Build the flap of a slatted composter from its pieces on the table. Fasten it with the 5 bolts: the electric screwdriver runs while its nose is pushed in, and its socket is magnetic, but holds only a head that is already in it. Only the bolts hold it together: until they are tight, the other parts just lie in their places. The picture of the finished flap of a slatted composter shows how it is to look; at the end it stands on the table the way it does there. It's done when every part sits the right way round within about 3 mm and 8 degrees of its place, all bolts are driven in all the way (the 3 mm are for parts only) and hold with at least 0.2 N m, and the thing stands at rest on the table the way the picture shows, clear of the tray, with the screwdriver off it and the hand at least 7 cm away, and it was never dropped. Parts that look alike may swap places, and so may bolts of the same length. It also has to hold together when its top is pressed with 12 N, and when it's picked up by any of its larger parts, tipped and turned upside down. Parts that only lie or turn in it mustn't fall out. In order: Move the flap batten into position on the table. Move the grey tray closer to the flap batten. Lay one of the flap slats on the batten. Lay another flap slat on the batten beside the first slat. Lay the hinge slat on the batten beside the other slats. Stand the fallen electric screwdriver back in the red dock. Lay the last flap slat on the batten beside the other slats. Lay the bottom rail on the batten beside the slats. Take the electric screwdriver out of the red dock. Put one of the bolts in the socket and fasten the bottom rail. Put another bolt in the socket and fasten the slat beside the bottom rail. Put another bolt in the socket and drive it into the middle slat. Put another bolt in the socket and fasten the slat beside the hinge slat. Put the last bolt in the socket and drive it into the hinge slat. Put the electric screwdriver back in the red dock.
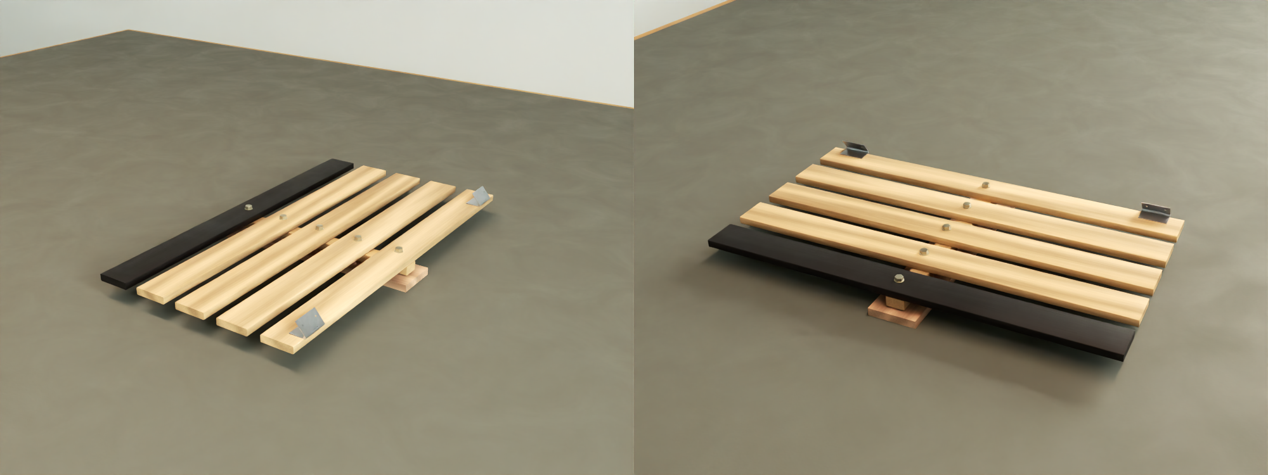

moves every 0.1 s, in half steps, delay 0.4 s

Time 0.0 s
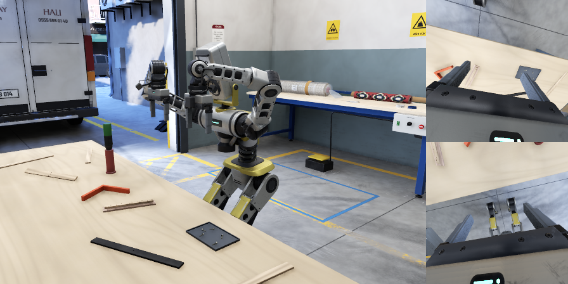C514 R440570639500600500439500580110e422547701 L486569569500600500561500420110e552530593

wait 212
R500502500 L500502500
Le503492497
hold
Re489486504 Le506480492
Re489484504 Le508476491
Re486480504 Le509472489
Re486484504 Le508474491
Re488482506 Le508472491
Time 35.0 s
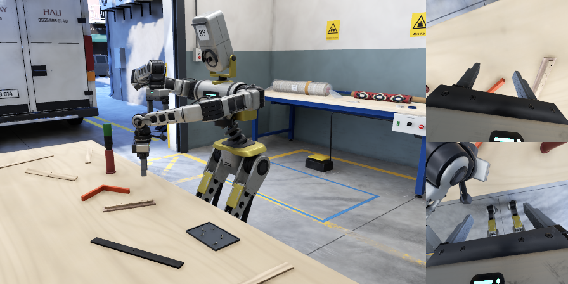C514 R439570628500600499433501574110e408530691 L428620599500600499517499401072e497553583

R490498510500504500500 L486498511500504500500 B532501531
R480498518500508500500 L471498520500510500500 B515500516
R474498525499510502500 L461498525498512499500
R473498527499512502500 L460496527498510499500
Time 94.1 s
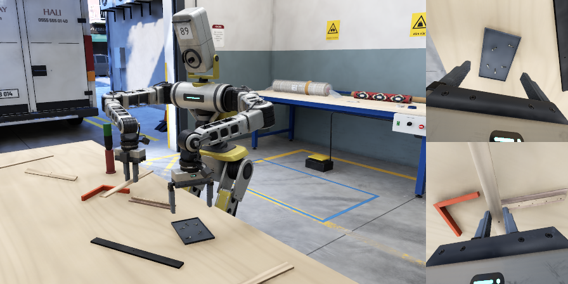C514 R422621578500600499592500462026e389553641 L481619511500600500408500461110e540552552

hold
R500500500
hold
hold
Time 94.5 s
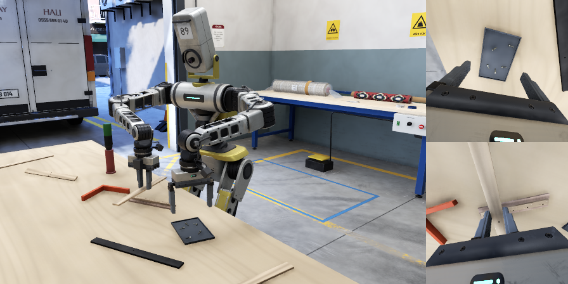C514 R433626573500600499591500459026e397557634 L481619511500600500408500461110e540552552

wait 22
R500506500
R499514502
R500518503
R500518503
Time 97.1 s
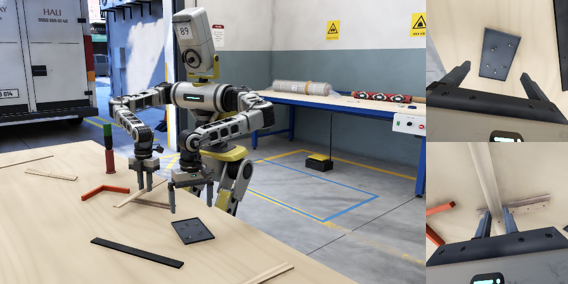C514 R434628573500600499591499459026e397557634 L481619511500600500408500461110e540552552

R500516500
R500512500
R500508500
R501506498
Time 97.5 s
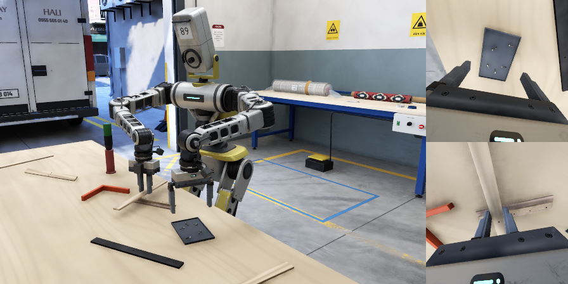C514 R434630573500600499591499459026e398558634 L481619511500600500408500461110e540552552

R501504498
R500504500
R500504500
R500504500
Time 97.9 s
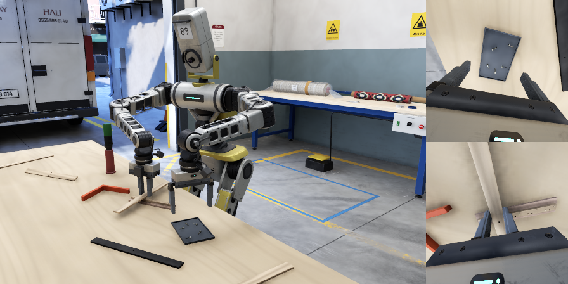C514 R434633573500600499591499459026e398560634 L481619511500600500408500461110e540552552

R500504500
R502504501
R500504500
hold
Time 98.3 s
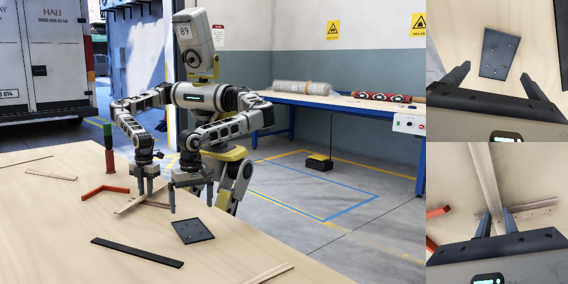C514 R434634573500600499591499459026e398560634 L481619511500600500408500461110e540552552

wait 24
R502504501500500500514
R502504501500500500507
R500500500
hold
R498494499
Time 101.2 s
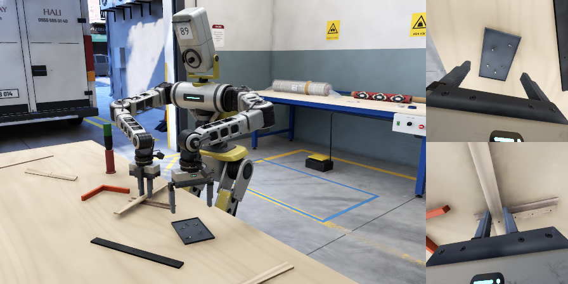C514 R434634573500600499591500459026e399561634 L481619511500600500408500461110e540552552

R500490500
R500486500
R500480500
R500472500
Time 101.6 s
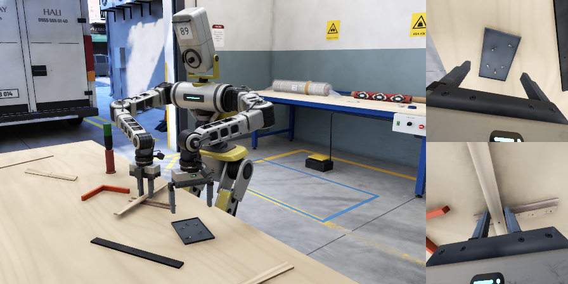C514 R434634573500600499591500459033e399561634 L481619511500600500408500461110e540552552

R500460500
R499454502
R500458500
R502468501
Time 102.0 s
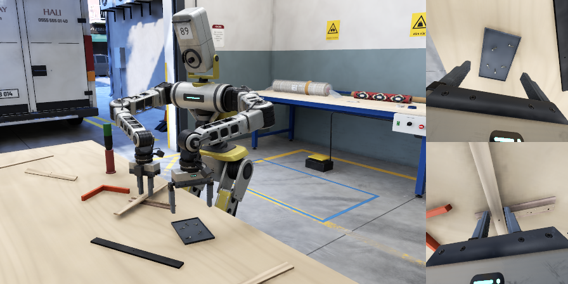C514 R434631573500600499591500459033e398559634 L481619511500600500408500461110e540552552

R500482500
hold
hold
hold
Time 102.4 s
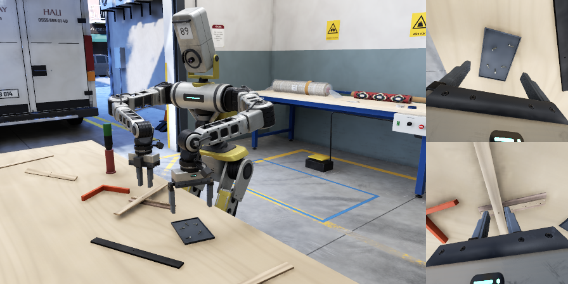C514 R434622573500600499591500459033e397555634 L481619511500600500408500461110e540552552

hold
hold
hold
hold
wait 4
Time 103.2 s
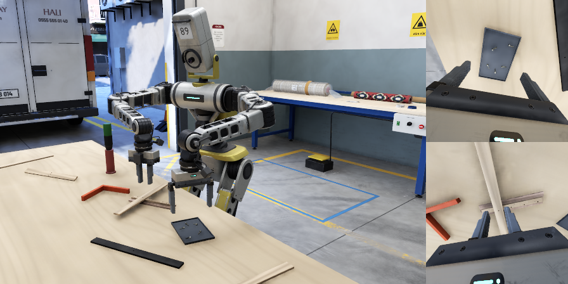C514 R434620573500600499591500459033e396553634 L481619511500600500408500461110e540552552

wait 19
R496498512500502500500
R484494529500506500500
R472492550500512500500
R462490569499516502500
R456486583499520502500
R454484589499522502500
R453484593499522502500
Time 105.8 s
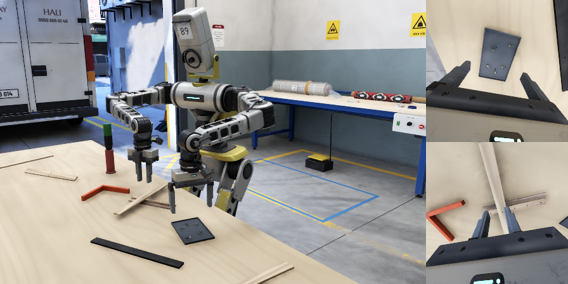C514 R432619577500600499590500456033e394553636 L481619511500600500408500461110e540552552

R451484595500520503500
R450482593502520501500
R450482593502522501500
R448482592499522502500e468482603
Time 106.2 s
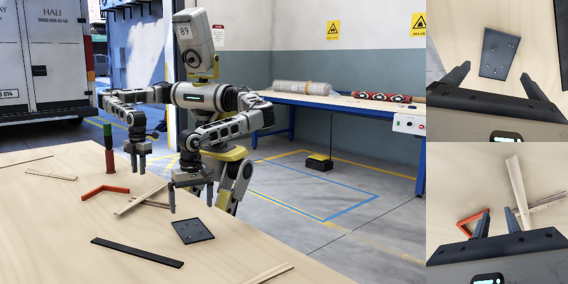C514 R423617595498600497582500443033e381550650 L481619511500600500408500461110e540552552

R448480592499522502500 Le500500500
R449480595499522502500
R450484596502520501500
R450480593500520503500
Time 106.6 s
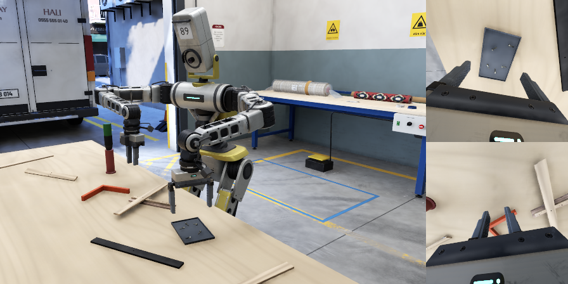C514 R412613614497600497573500431033e371548670 L481619511500600500408500461110e540552552

R450484593500522503500
R449486595500522503500
R449486595499522502505
R451488592499520502500
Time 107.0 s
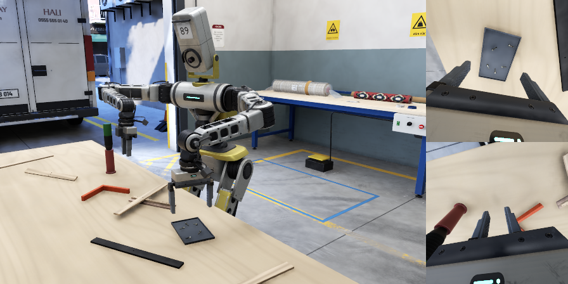C514 R401609634495600496561500421033e368546696 L481619511500600500408500461110e540552552

R452492590500520503500
R452496590500522503500e572520602
R450500593500522503500
R450502593500522503500e585522582
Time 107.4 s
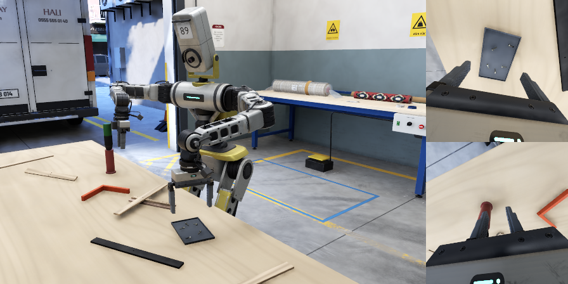C514 R391606655493600495548499412038e374547723 L481619511500600500408500461110e540552552

R451504595500522503505
R451508595502522501500
R450508596502522501504e577512545
R451510595500522503500
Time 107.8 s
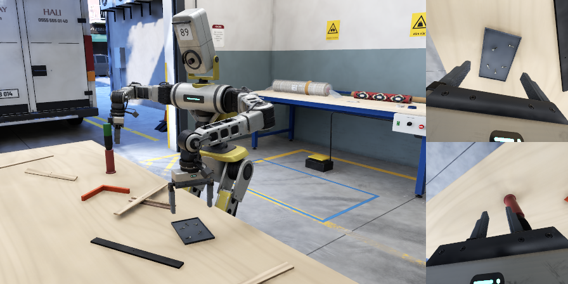C514 R380605674490599496533500406038e390551746 L481619511500600500408500461110e540553552

R450512593500520503504
R450512593502520504500e548508521
R450508593502522504504
R451510595500522503500
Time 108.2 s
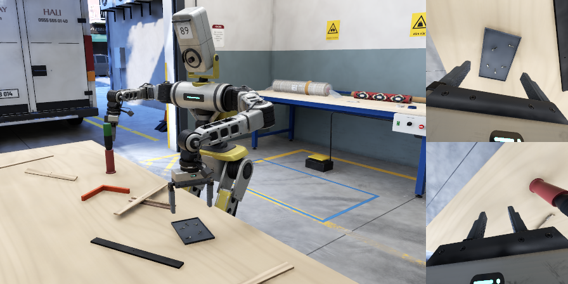C514 R370606695489599498518500402047e407554759 L481619511500600500408500461110e540552552

R449510595500522503504e523502506
R449514595500522503500
R450514593502520504504e507506501
R450512593502520504500
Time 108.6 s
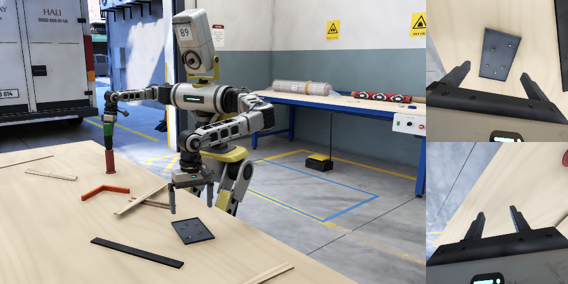C514 R360609715487599500502501400055e419555764 L481619511500600500408500461110e540553552

R450510590500522503504
R451512592500522503500e484504495
R451514592502522504504
R452516590502520504500e472508490
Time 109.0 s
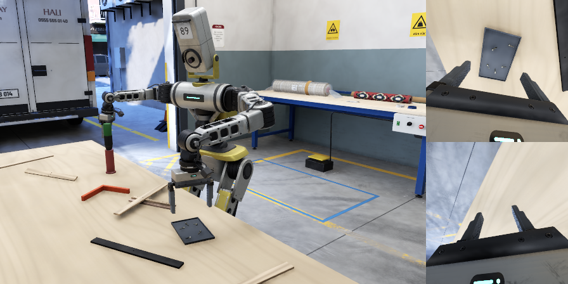C514 R349611735485599503487501401063e422556765 L481619511500600500408500461110e540552552

R453514586500518503500
R460510571500516503500
R471506548502512501500
R483502527502506501500
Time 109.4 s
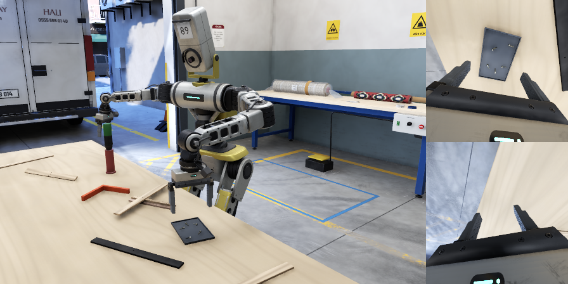C514 R339614755484599505471500404071e419556764 L481619511500600500408500461110e540552552

R492500509502502501504
hold
R498500499502500501497
hold
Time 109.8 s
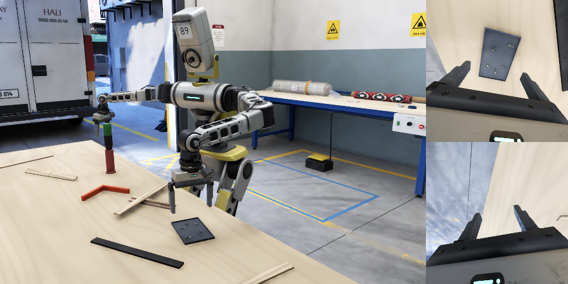C514 R332616769484599507461500408071e413557761 L481619511500600500408500461110e540552552

hold
hold
hold
hold
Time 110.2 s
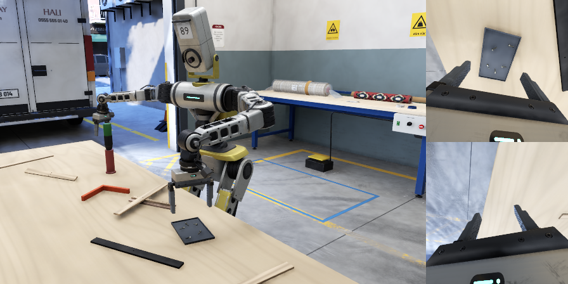C514 R331616769483598507461500408072e412556761 L481619511500600500408500461110e540552552

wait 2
B500500501
R497500495 L504500501 B500500506
R491500485500498500500 L514500499500498500500 B500500513
R484500472500496500500e484504492 L528500497500494500500 B500500521
R479500462500494500500 L535500498500492500500 B500500529
R479500457500492500500 L540500499500492500500 B500500537
R480500455500492500500 L540502502500494500500 B500500545
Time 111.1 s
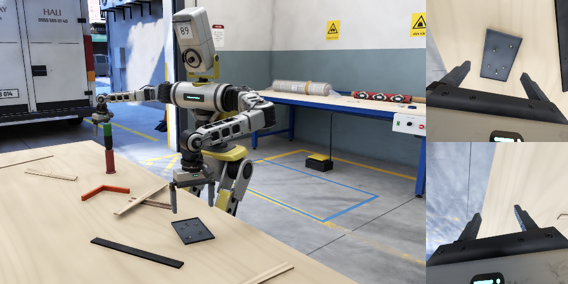C514 R330616767483598507462500408072e411556760 L484619511500600500408500460110e541552552

R481498456500492500500 L539500503500494500500 B500500551
R484500459500494500500 L536500506500494500500 B500500557
R488500461500494500500e483502486 L533500507500494500500 B500500563
R492500462500494500500 L531502507502494501500 B500500568
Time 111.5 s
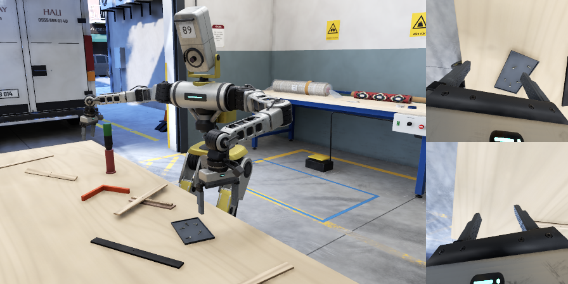C514 R318616743482598505475500403072e401556751 L506619511500600500415500447110e556551558

R495498465500494500500 L528500507502494501500 B500500573
R497498469 L524498509500496500500 B500500577
R497500472500496500500 L522500511500496500500 B500500580
R501500477500496500500 L518502510500496500500 B500500582
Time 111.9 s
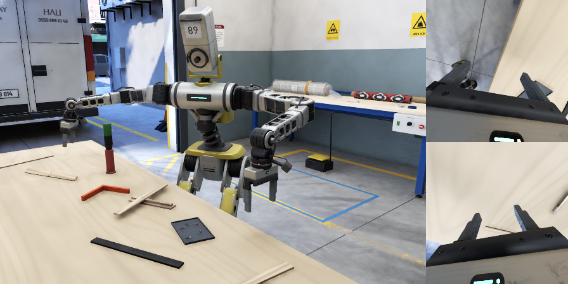C514 R306616702482598501497500400072e385556731 L541619518500600500429499430110e580552573

R502500481 L514502509 B500500584
R503500487500498500500 L509500508501498498500 B500500585
R502500491 L506500505 B500500585
R501500496 B500500585
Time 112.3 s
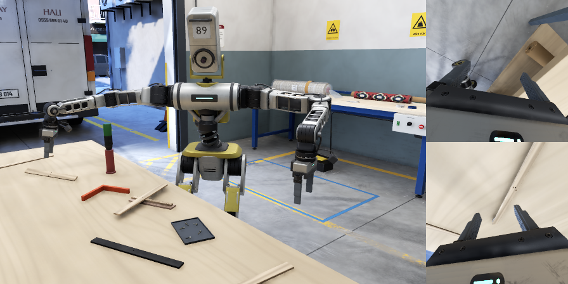C514 R304616652482598496524500403072e372555701 L579619535499600500450499414110e602552598

B500500584
R499500504 L498500499 B500500581
R495500509 L495500493 B500500578
R491500514500502500500 L493500489500502500500 B500500574
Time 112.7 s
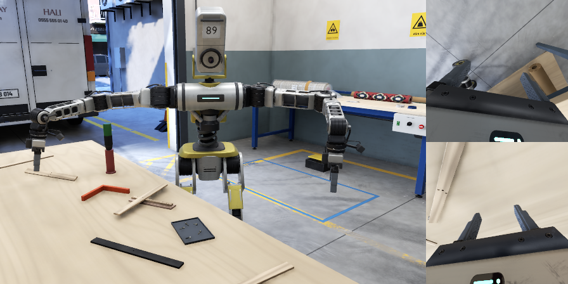C514 R315616602484598492548500412072e367555668 L611619562500600500474500403110e618552629

R489500517500504500500 L491500485500504500500 B500500570
R486500520500504500500 L491500482500504500500 B500500566
R482500522500504500500 L491500480500504500500 B500500560
R481500523500504500500 L491500477500504500500 B500500554
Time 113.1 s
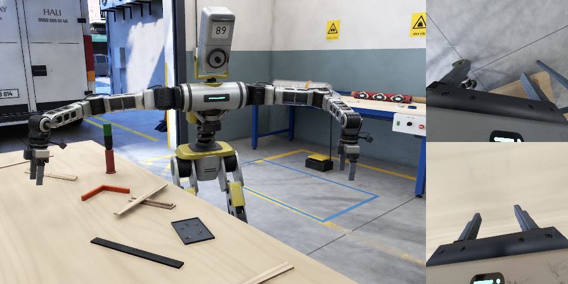C514 R335616563487598488568500426072e371555638 L632619592500600500498500400110e623552660

R476500527498506499500e498510522 L489500473500506500500 B500500547
R473500527498506499500 L488500470500506500500 B500500540
R470502530500506500500 L488500467500506500500 B500500533
R468502530500506500500 L489500466500506500500 B500500526
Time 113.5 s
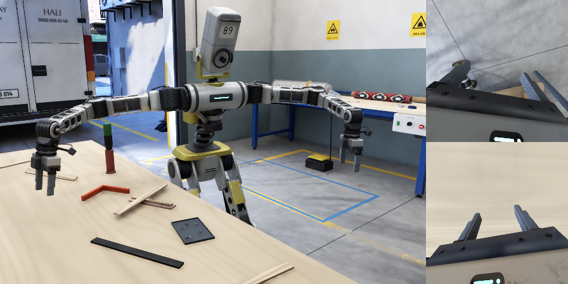C514 R355616539488598487578501438072e379555617 L643619616500600500513500401110e623552682

R468500530500506500500 L491498464500506500500 B500500517
R465500533500508500500e494506526 L489498460500508500500 B500500509
R464500535500508500500 L487500459500508500500 B499500503
R469500529500506500500 L489500466500506500500 B495500500
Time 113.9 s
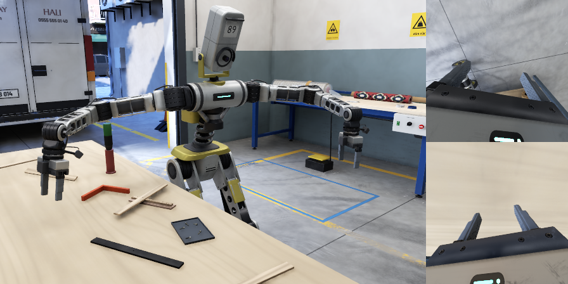C514 R364616529490598486583500444072e385556608 L646619626500600500520500402110e620552692

R478498521500504500500 L493498477498504499500 B488500499
R486500514 L494498488 B481500500
R494500508500502500500 B475500500
B469500500
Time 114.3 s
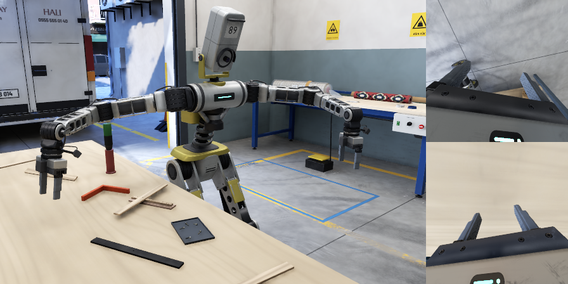C514 R360616533489598486581500441072e386557609 L645619622499600500518500402110e619553689

B464500500
B458500500
B453500500
B448500499
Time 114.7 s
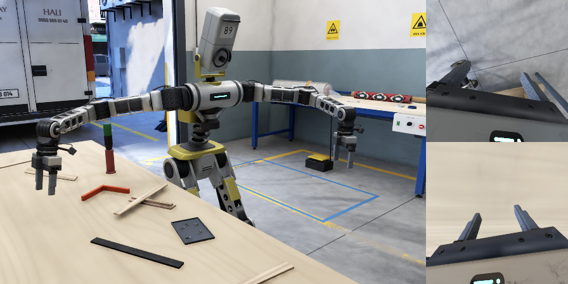C514 R352616542489598486580500440072e381557617 L639619626500600499516499401110e614553692

B444500499
L500500500 B440500500
B437500500
B433500500
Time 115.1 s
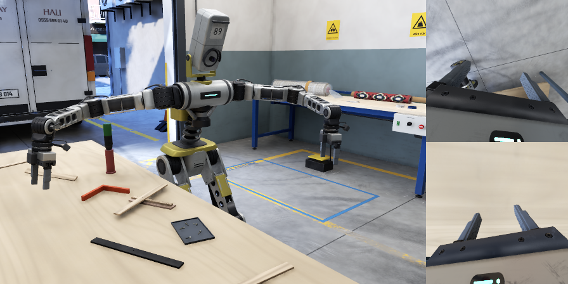C514 R341616557489598486580500440072e370556631 L627619640500600499516499401110e604553705

B430500499
R499500502 B428500499
B427500499
B426500500
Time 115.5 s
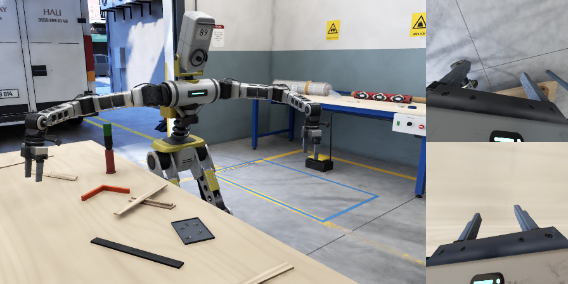C514 R324616577489598486580500439072e354556651 L611619660500600499516499401110e588553725

B425500500
B425500500
B425500499
B427500499
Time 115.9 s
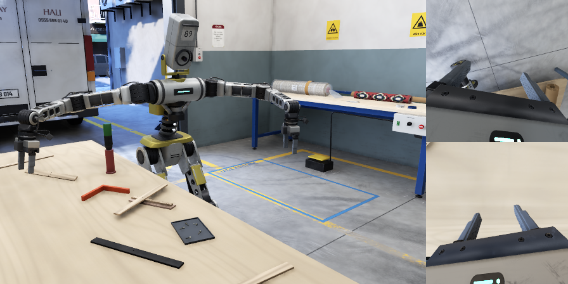C514 R305616602489598486579500439072e335557675 L591619684500600499516499401110e569553748

B428500499
R501500498 B430500500
B433500500
B436500500
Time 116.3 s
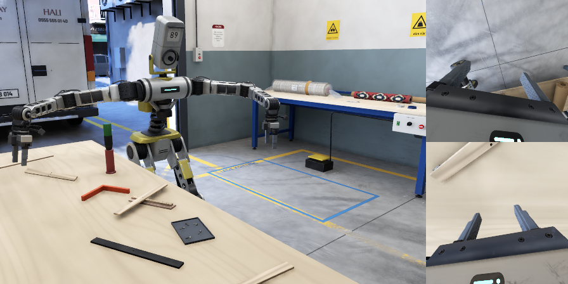C514 R284616627489598486579500439072e315556700 L571619709500600499516499401110e549553773

B440500499
R499500502 B444500499
B448500500
R501500498 B453500500
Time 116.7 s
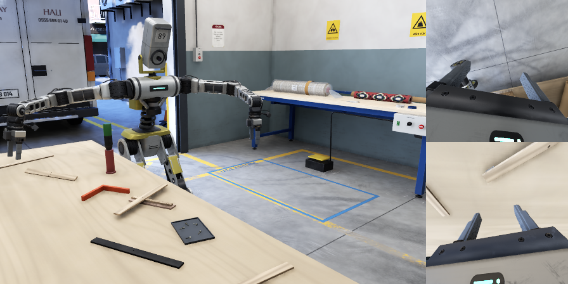C514 R266616650489598486579500439072e297556723 L553619732500600499516499401110e530553797

B458500500
B464500499
B469500500
B475500500
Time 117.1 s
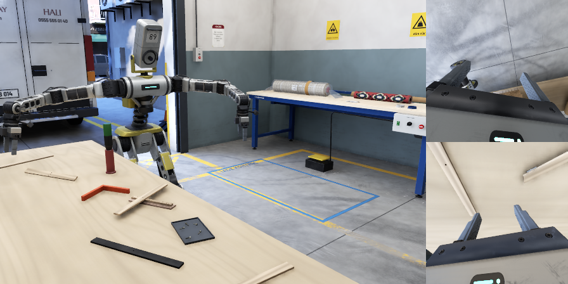C514 R251616669489598486579500439072e281556743 L538619750500600499515499401110e515553815

B481500500
B488500500
B494500500
hold
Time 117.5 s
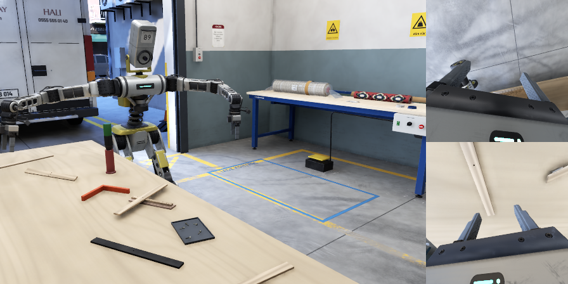C514 R242616680489598486579500439072e271556755 L529619762500600499515499401110e505553828

hold
hold
hold
hold
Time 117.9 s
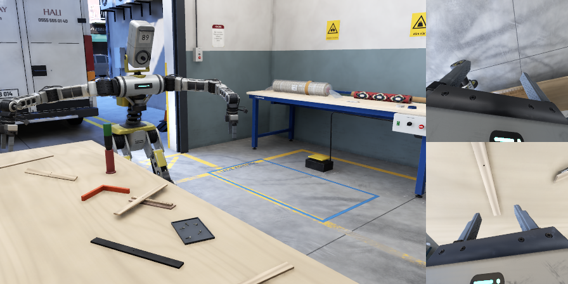C514 R239616684489598486579500439072e268556760 L526619765500600499515499401110e502553833

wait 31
R505504507501500498494
R513512519504500498500
R522524536507502495488
R534534551510502490500
R542542563512502489488e497512542
